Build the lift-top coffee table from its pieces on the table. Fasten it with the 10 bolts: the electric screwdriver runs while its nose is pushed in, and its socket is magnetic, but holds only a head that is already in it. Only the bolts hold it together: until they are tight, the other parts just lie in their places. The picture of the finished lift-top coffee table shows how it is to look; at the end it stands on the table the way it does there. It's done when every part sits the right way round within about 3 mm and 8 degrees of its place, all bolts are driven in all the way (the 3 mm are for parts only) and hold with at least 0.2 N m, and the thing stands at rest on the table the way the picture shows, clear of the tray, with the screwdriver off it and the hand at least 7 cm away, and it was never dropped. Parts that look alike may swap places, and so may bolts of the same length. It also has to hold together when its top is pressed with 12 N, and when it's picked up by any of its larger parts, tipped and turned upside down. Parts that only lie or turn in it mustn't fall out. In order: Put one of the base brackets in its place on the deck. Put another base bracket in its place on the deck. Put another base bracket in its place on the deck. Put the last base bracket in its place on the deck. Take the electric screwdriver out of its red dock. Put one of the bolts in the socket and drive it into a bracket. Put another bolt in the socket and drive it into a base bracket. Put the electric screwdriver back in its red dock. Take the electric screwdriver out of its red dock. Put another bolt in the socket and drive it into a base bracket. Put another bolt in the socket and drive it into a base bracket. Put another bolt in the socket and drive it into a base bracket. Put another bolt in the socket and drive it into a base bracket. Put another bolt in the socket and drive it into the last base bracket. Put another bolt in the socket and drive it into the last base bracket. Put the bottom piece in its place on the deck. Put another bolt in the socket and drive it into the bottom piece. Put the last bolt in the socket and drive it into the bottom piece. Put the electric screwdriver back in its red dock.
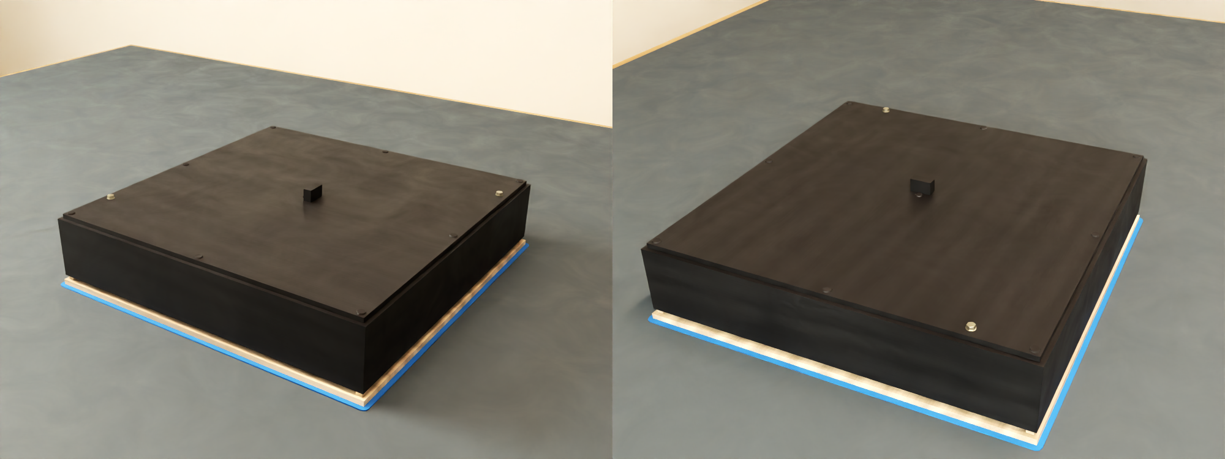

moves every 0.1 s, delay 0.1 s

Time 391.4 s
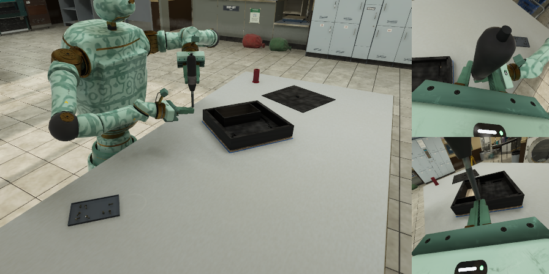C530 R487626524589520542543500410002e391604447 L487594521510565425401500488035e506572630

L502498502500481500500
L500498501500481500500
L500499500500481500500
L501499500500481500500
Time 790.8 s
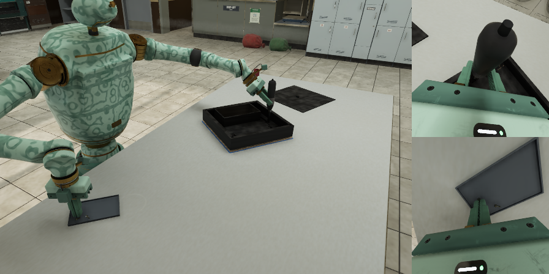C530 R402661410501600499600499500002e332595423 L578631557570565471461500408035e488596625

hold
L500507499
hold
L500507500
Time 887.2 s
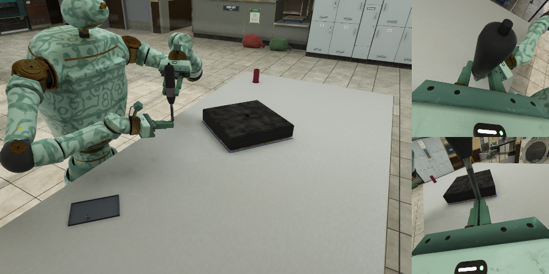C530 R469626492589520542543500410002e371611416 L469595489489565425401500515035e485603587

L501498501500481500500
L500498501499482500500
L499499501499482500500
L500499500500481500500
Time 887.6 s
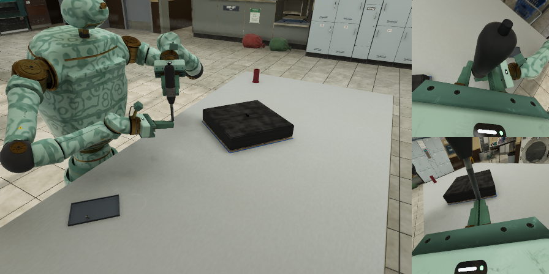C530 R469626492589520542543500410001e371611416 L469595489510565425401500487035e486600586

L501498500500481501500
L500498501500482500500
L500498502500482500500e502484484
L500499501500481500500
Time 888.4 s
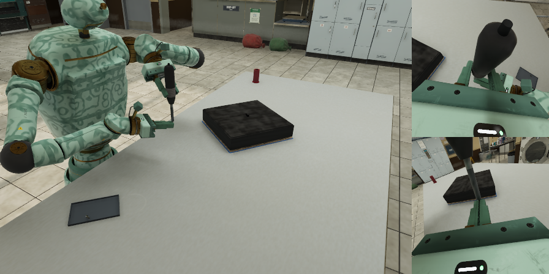C530 R469626492589520542543500410002e371611416 L470595490549566443424500435035e487582573

L499498501
L499498501500500500500
hold
L499498500
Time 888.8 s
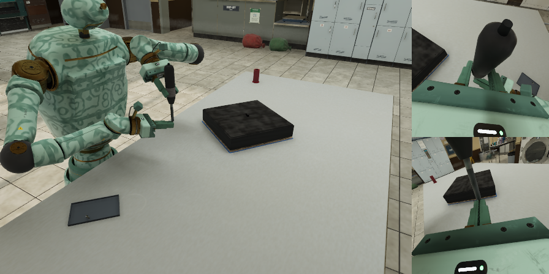C530 R469625492589520542543500410002e371611416 L471595490554565447430500429035e487578571

hold
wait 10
R500499501
R500499501500500500514
R499499500500500500510
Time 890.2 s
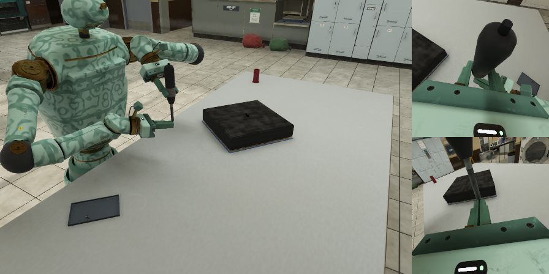C530 R469625492589520542543500410002e371611416 L471595490554566447430500429035e487578571

hold
hold
R500499501
hold
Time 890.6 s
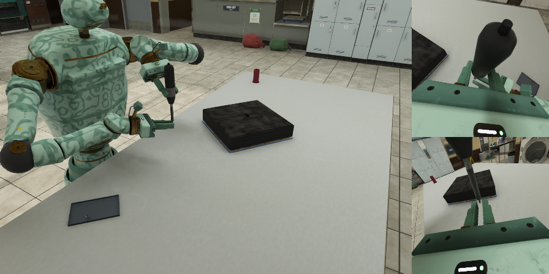C530 R469625492589520542543500410012e371611416 L471595490553566447430500429035e487578571

R499500500
R497500499 L499498501
R493499497
R486500494
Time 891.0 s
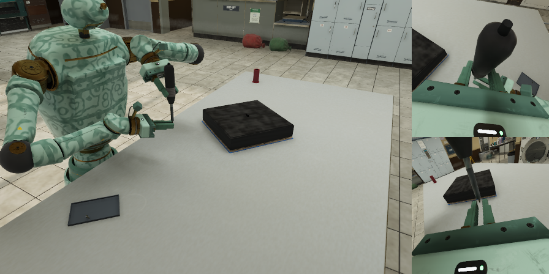C530 R468625491589520542543500410012e370611416 L471595490553566447430500429035e487578571

R480501491500500501500 L500499501
R474502486502501502500 L505501504
R471503483505503504500 L512503508
R473504481509506509500 L522506513500499500500
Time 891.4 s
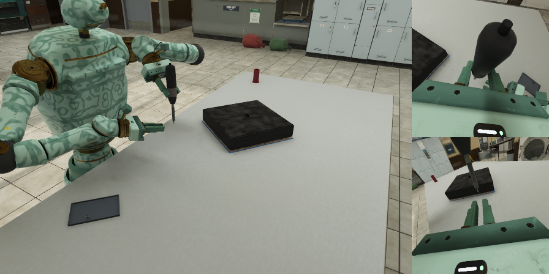C530 R459626486589521541541503409012e361609413 L472595491553566447430500429035e487579572

R478505478514509514500 L533509518e502526532
R485506477520513517500 L541512523
R489507476524517520500 L545514527499498499500
R490507475525519520500 L546514528
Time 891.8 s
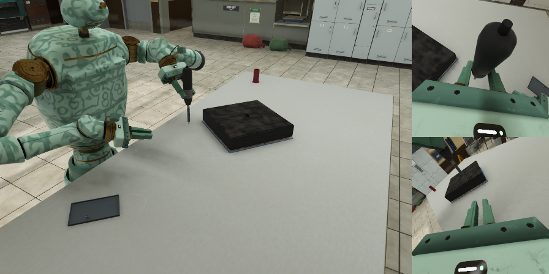C530 R450629476589532533522534409012e348604411 L488600499554566447430500428035e488589586

R491506475525520519500 L544514527500499500500
R491506475526521519500 L540513524500499500500
R491506475525522518500 L533510520500498499500
R489507474525524517500 L523506514
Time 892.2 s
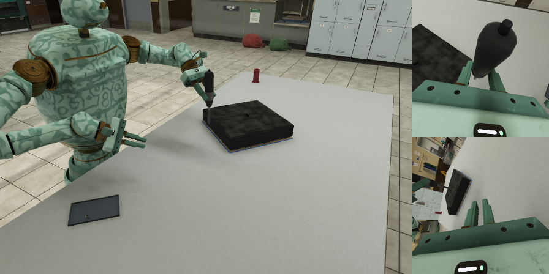C530 R446632465585547522480568429012e342600410 L507607510555565448432500427035e485597604

R488507475525525516500 L513503508
R487507476525525515500 L505500504
R486506477524525515500
R486506477524526514500
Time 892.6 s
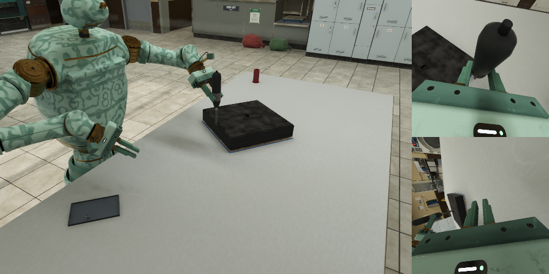C530 R441635454578561512443578473012e337596409 L513609513556565449432500426035e483598609

R485506477523527514500
R485506478523528514500
R486505478522528513500
R486506478521528513500
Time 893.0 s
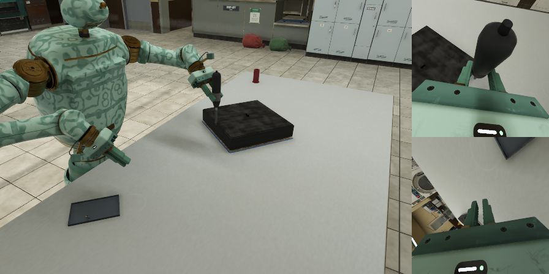C530 R436637445569572506428566521012e333592409 L513608513556565449433500426035e483598609

R486506477520529514500
R487505477519529514500
R487505477517529513500
R486506477516529513500
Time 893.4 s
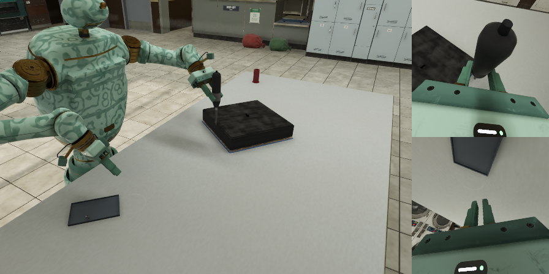C530 R430640433553585503441534574012e332589409 L513609513556565449433500426035e483598609

R486506478514529513500
R486505478513529514500
R486506478511529514500
R486506478509530514500
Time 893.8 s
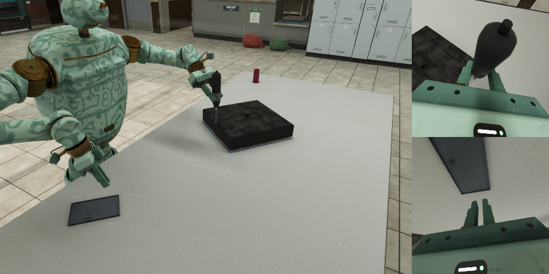C530 R423643423535593503476506597012e332588409 L513608513556565449433500426035e483598609

R486506478508530514500
R486508478505529514500
R486511478503528514500
R487512480502526512500
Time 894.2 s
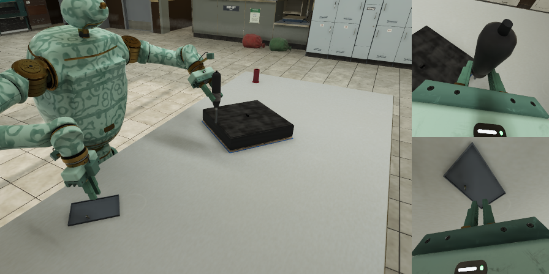C530 R417647413516599502522495597012e336589408 L513608513556565449433500426035e483598609

R489512484500522510500
R492509489499515507500
R495506493499509504500
hold
